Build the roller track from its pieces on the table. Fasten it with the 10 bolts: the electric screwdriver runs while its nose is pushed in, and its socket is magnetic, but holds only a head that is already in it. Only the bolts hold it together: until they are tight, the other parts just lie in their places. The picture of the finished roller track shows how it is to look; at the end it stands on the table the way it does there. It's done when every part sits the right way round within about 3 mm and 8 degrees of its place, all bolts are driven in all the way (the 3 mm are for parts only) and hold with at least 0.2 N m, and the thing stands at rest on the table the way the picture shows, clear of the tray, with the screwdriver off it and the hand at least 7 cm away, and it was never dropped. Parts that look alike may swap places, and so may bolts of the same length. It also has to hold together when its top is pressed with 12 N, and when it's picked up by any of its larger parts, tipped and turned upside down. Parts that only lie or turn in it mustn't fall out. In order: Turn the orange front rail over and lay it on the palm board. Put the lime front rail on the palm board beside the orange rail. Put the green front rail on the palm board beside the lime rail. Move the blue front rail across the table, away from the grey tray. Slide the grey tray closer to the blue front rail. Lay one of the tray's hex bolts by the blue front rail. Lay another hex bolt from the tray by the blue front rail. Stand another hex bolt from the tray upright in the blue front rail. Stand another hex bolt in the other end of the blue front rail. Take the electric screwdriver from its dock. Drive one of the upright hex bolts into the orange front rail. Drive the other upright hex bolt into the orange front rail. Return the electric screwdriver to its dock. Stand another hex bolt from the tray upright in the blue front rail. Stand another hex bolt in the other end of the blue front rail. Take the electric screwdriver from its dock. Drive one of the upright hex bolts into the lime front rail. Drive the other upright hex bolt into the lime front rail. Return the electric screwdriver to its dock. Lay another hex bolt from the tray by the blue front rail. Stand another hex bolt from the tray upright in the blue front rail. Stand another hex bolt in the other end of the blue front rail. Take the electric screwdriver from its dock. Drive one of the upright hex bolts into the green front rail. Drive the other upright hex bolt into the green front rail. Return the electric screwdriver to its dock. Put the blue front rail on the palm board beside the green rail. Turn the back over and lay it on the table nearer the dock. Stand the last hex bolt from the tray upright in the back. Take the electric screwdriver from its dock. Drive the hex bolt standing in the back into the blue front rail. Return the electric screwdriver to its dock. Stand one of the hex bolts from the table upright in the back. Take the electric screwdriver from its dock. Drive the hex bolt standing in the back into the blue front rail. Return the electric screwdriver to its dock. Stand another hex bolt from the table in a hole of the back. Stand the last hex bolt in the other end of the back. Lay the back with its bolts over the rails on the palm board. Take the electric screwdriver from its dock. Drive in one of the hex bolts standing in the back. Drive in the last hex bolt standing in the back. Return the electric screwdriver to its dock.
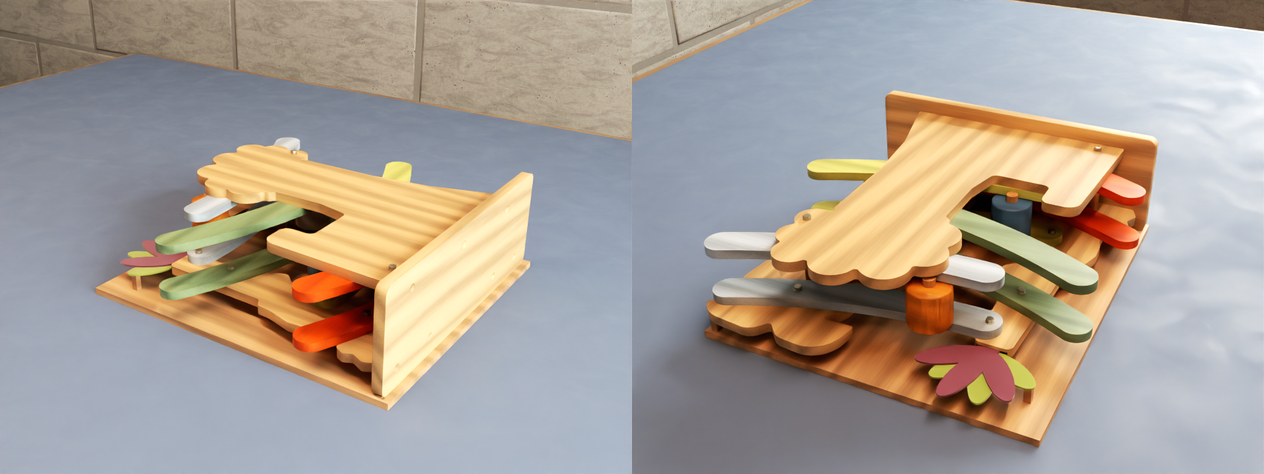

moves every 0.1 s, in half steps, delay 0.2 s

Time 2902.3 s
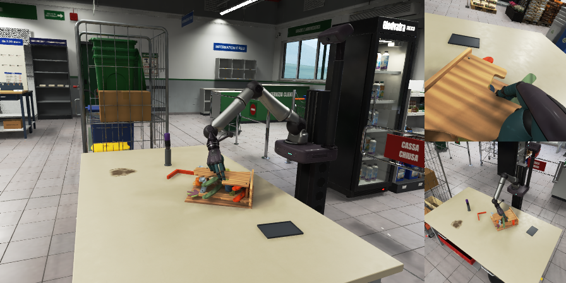C513 R517620601535594500486505401073t515502625i524598627m506583626r490544556l479542551e559517665

hold
hold
hold
hold
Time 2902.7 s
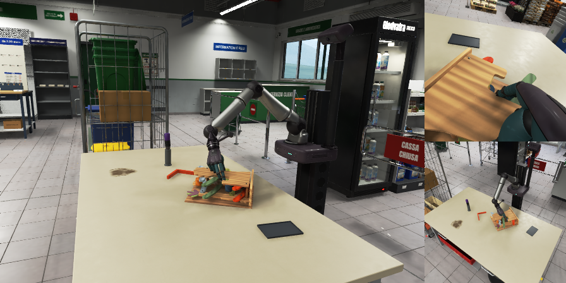C513 R517620601535594500486505401073t515502625i524598627m506583626r490544556l479542551e559517665

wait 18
Ri499495501
hold
hold
Ri500495501
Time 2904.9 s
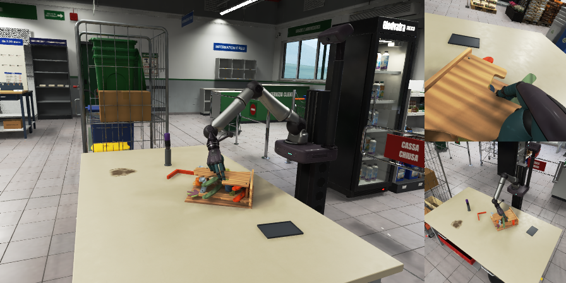C513 R517620601535594500486505401073t515502625i523598626m506583626r490544556l479542551e559517665

hold
hold
Rt500516500
hold
R503496502
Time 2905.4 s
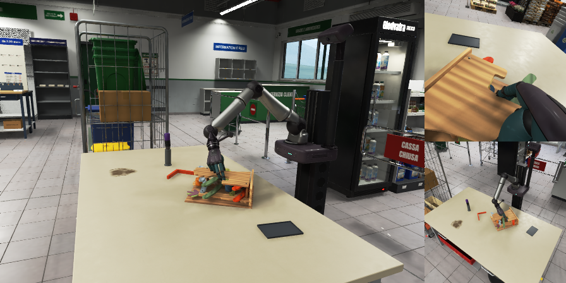C513 R517620601535594500486505401073t515502625i523597627m506583626r490544556l479542551e559517665

R507500500
R509502501
R507506500
R503506502t500518499i500493500m500490499e499506490
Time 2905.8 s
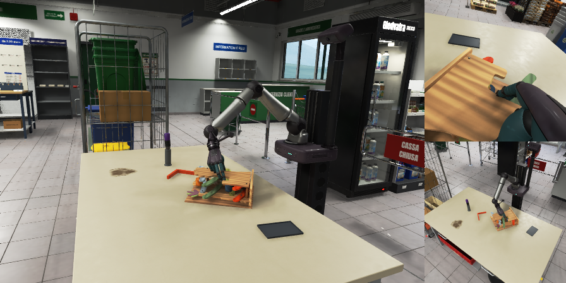C513 R518621601535594500486505401071t515504625i523597627m506583626r490544556l479542551e559517665

R502504501
R503502502500500500500i500492500m500490499
R506500502t501517499
R509500501m500490499
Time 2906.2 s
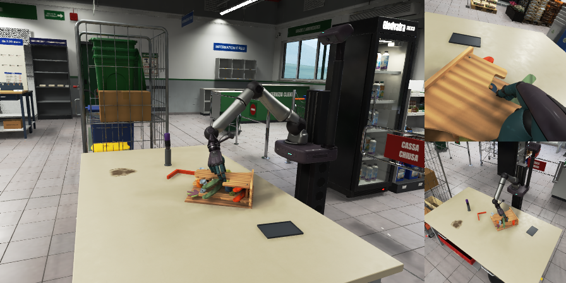C513 R518622601535594500486505401068t515505625i523595626m506582626r490544555l479542551e559517664

R509500501500496500500t501521499i500490501m500488497
R507500500
R507502500498504499500
hold
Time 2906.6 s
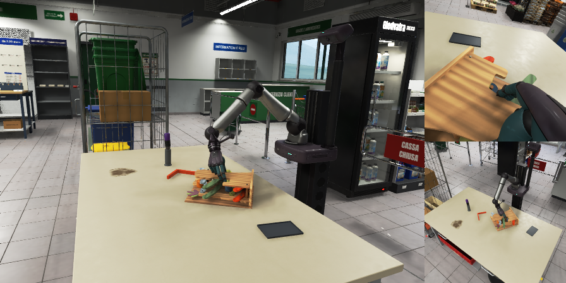C513 R519622601535594500486505401067t514505624i522594626m505580625r490544555l479542551e559517664

R507502500500500500500t502521499
R506502502501494498500
R504502501501500498500t504521499
R503502502500506500500m500491499
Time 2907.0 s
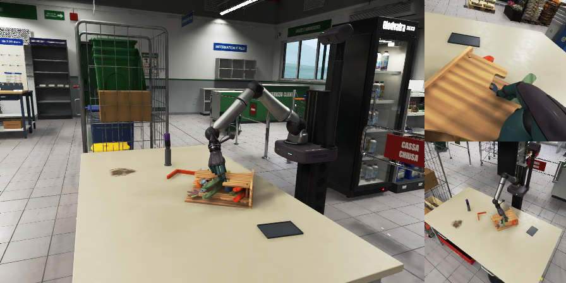C513 R519623601535594500485505401067t514505624i522593626m506580625r490544555l479542551e559517664

R504502505499504502500
R501502506499498502500
R499502504501496503500
R499502504
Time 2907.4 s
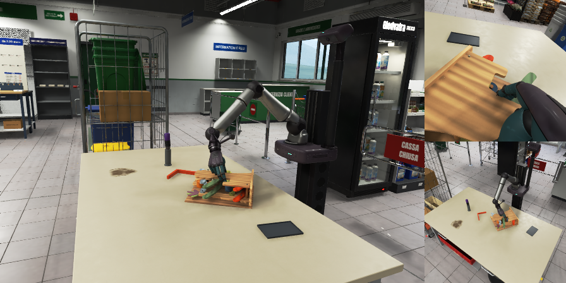C513 R519623601535594499484505401066t514505624i523593626m506580625r490544555l479542551e559517664

R499502502
R500500500
R499498497
R502498497t501521499i500492501
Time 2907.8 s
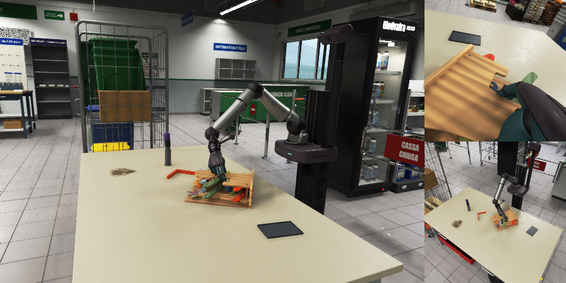C513 R518623601534594500485506401066t515506625i523593626m506580625r490544555l479542551e559517664

R503496499498500499500
Rt501521499
R503496502499500497500
hold
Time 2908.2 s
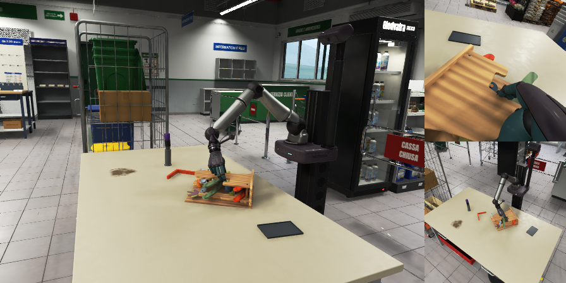C513 R518623601535594500485505401066t515505625i523593626m506579625r490544555l479542551e559518664

hold
R502496501498500499500
hold
hold
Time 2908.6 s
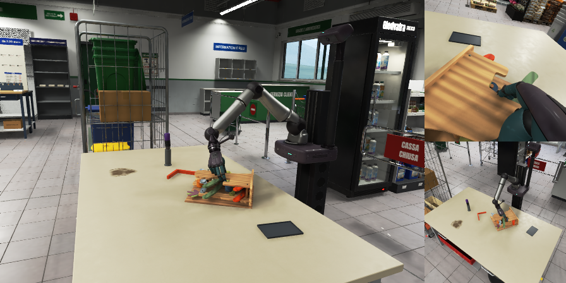C513 R519623601536593500485506401065t515506625i523593626m506579625r490544555l479542551e559518664

hold
hold
hold
Ri500493500
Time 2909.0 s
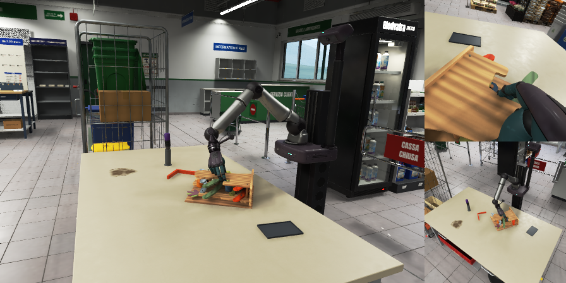C513 R519623601536593500485505401065t515506625i523593626m506579625r490544555l479542551e559518664

hold
hold
hold
hold
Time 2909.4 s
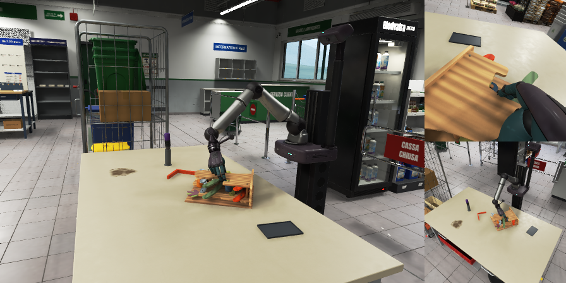C513 R519623601536593500485505401065t515506625i523592626m506579625r490544555l479542551e559518664

hold
hold
hold
Rt501521499
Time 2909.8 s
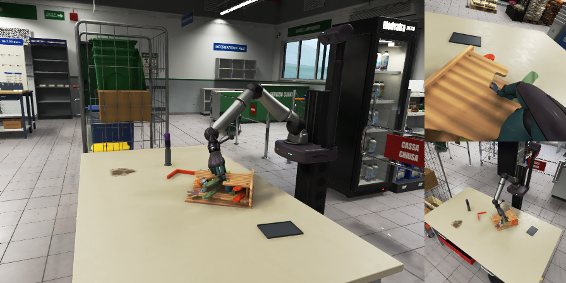C513 R519623601536593500485505401065t515506625i523592626m506579625r490544555l479542551e559518664

hold
hold
hold
hold
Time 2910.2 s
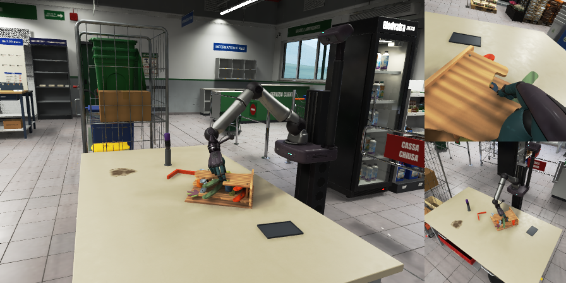C513 R519623601536593500485505401065t515506625i523592626m506579625r490544555l479542551e559518664

hold
hold
hold
Rm501493500
hold
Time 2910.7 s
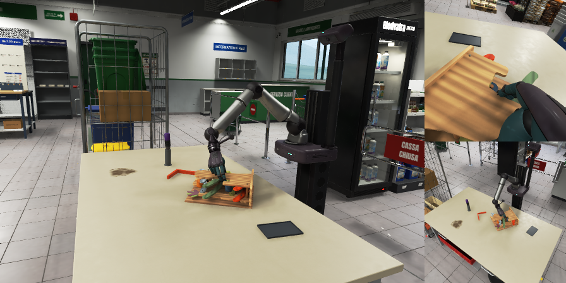C513 R519623601536593500485505401065t515506625i523592626m506579625r490544555l479542551e559518664

hold
Rm500492499
hold
hold
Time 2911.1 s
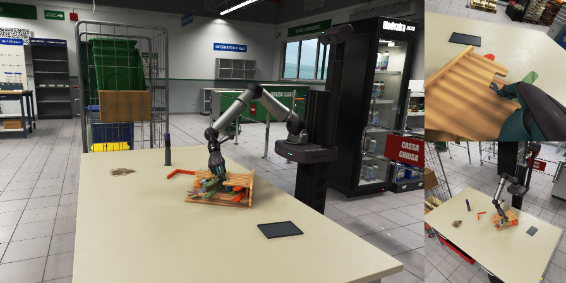C513 R519623601536593500485505401065t515506625i523592626m506580626r490544555l479542551e559518664

hold
hold
hold
hold
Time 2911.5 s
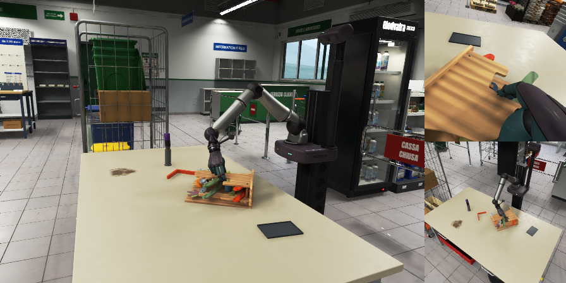C513 R519623601536593500485505401065t515506625i523592626m506580626r490544555l479542551e559518664

hold
hold
hold
hold
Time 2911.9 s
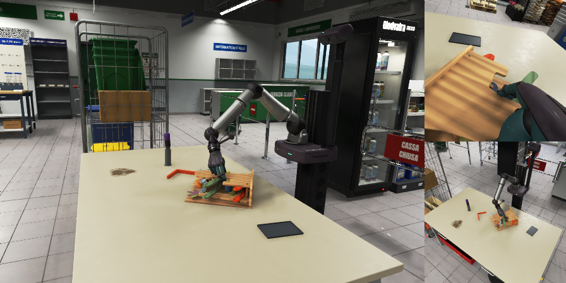C513 R519623601536593500485505401065t515506625i523592626m506580626r490544555l479542551e559518664

hold
hold
R501496503502500501500
R501496503503500502500
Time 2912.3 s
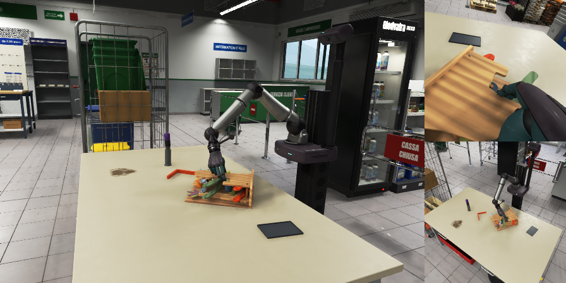C513 R519623601536593500485505401065t515506625i523592626m506580626r490544555l479542551e559518664

R502496504
R506496502
R508498503500496500500t502522498i500490501m500488497
R509500501500494500500
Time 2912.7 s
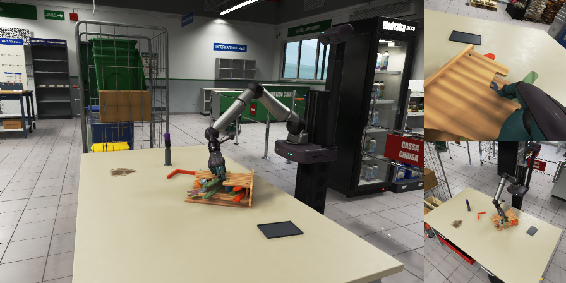C513 R519623601535594501485507401065t514506625i523593625m506580626r490544556l479542551e559517664

R509500501500498500500
R509500501500506500500
R508502503500504500500m500490498
R508502503498496499500
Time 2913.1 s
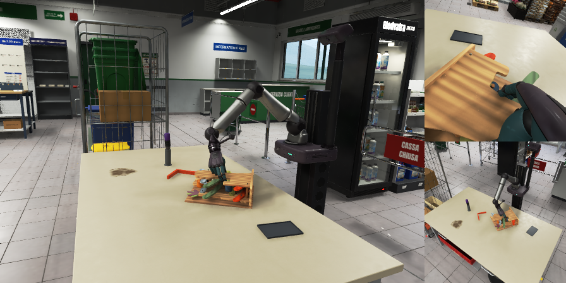C513 R519623601535594502485507401064t514506624i522592626m506578625r490544556l479542551e560517663

R505504503498496499500
R505504503500504500500
R502504504
R502504504500500500500m500491499
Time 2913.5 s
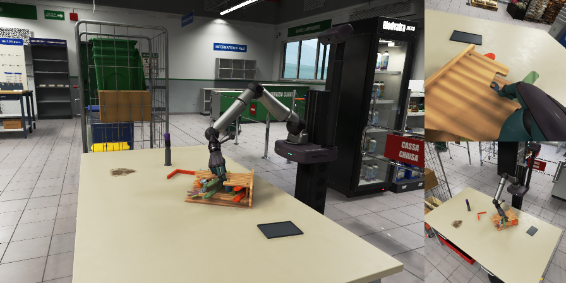C513 R519624601535594501485507401064t514506624i522592626m506578625r490544555l479542551e559517664

R499504504499496502500t504522499
R499504504
R499504502
R497502501499500502500
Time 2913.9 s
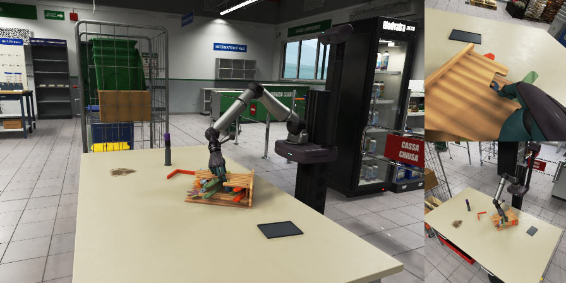C513 R519624601534594502485507401064t514506624i523591626m506578625r490543555l479542551e559517663

R498502499
R499502497i500492500
R501500498
R502500501499502497500
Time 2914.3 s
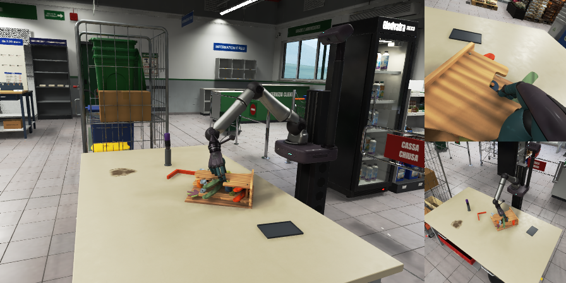C513 R519624601534594502486507401064t516505624i523591626m506578625r490543555l479542551e559518663

Ri500494501
R501498503t500522499
R501498503499500497500
Rt501522498
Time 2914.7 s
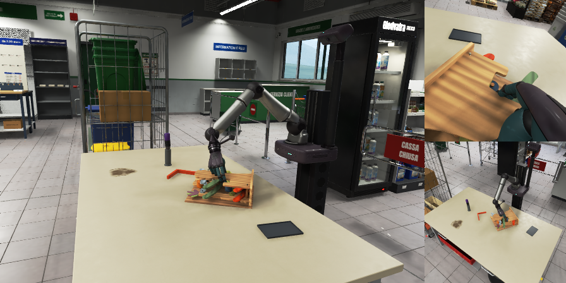C513 R519624601535594502485508401064t515505624i523591626m506578625r490543555l479542551e559518663

R501498503498500499500
hold
hold
hold
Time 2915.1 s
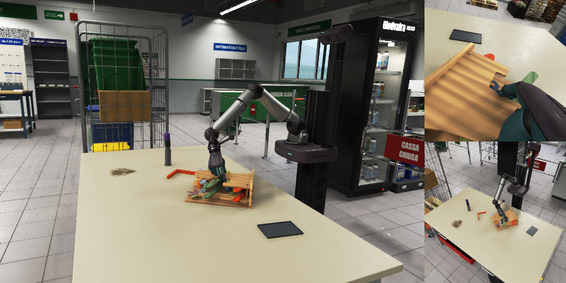C513 R519624601535594502486507401064t515506624i523591626m506578625r490543555l479542551e559518663

hold
hold
hold
Rt500522499
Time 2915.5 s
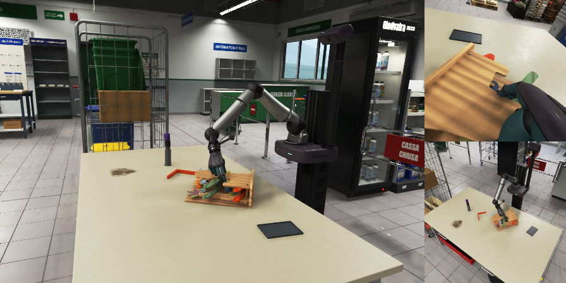C513 R519624601535594502486507401064t515506624i523591626m506578625r490543555l479542551e559518663

hold
hold
hold
hold
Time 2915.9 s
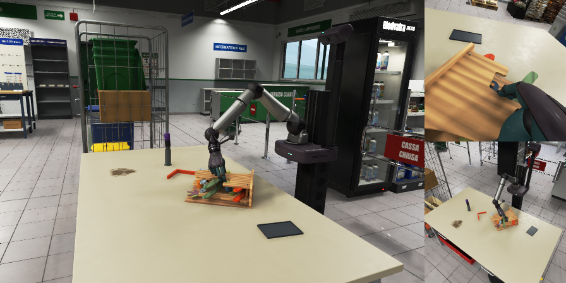C513 R519624601535594502486507401064t515506624i523591626m506578625r490543555l479542551e559518663

hold
hold
hold
hold
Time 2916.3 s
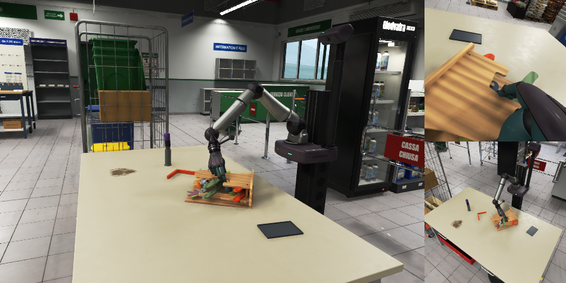C513 R519624601535594502486508401064t515506624i523591626m506578625r490543555l479542551e559518663

hold
hold
hold
hold
hold
hold
hold
Rm500492499
hold
hold
hold
hold
hold
hold
hold
hold
hold
Rt499522498
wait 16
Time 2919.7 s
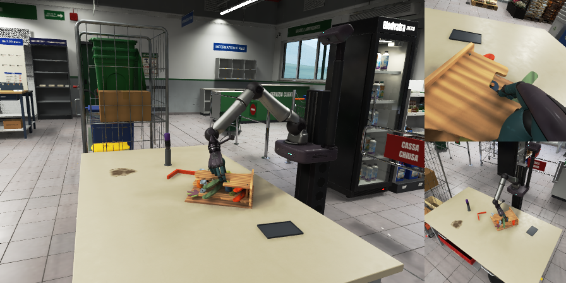C513 R519624601535594502486508401064t515506624i523592626m506578625r490544555l479542551e559518663

hold
hold
hold
hold
hold
hold
hold
hold
hold
hold
hold
Rt500522498
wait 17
R499494502501500498500
R497492501503500499500
R500492500
R503492499
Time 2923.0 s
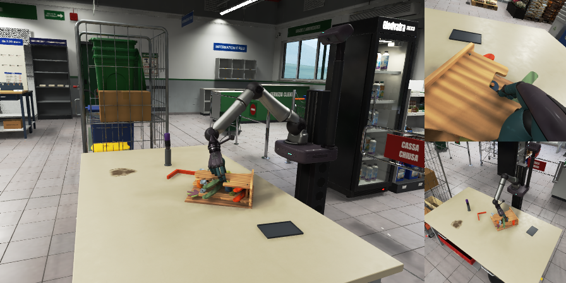C513 R519624601535594502486508401064t515506624i523592626m506578625r490544555l479542551e559518663

R507494500500498500500
R508494498498494499500
R507496500498500499500i500493500
R506498502498508499500
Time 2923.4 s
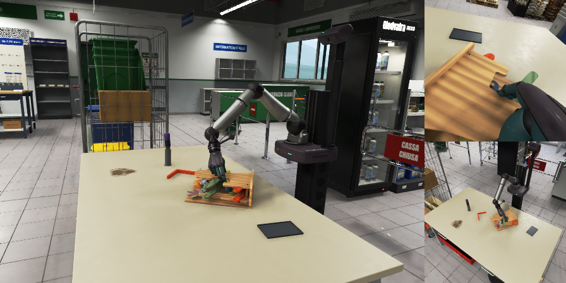C513 R519624601535594504486509401064t514506624i523592626m506579625r490544555l479542551e559518662

R506498502500504500500
R504498501500494500500
R503500499500496500500t503522499
R504502501498504499500
